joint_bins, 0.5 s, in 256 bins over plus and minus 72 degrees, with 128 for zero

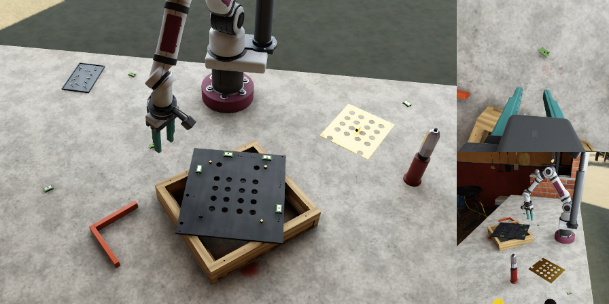R joints 15 30 112 -25 51 101, 326 -124 93, -13 -11 -99, -86 51 6, 36. Camera 1135 170 966, -67 -10 -73, -15 99 0

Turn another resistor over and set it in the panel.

144 130 136 126 119 165 114
